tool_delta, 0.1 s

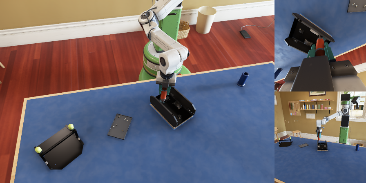R 143 887 775, -1 100 0, -99 -1 16, 30. Base. Camera 1819, 0 75 66, 100 0 0

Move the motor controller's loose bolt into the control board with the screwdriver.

R498500494501501500470 B500500500
